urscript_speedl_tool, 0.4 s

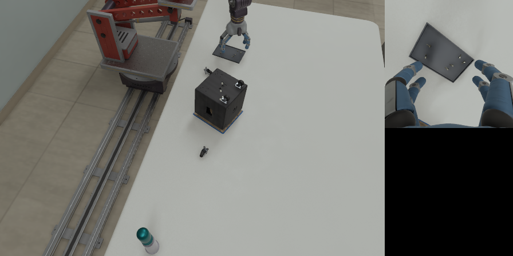R 207 939 1091, 3 100 1, 98 -3 20, 102, tips 19 -59 147, 18 59 147, -18 59 147, -18 -59 147. Base. Camera 1001, 0 84 54, 100 0 0

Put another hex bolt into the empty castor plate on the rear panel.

speedl(in_tool([0.005, 0.029, 0.011, -0.13, 0.04, 1.13]), a=5)
rq_move(101)
set_thumb([0.000, 0.024, -0.002])
set_index([0.000, -0.032, -0.013])
set_middle([0.000, -0.030, -0.008])
set_ring([0.000, 0.032, -0.013])
set_base([0.000, 0.000, 0.000])
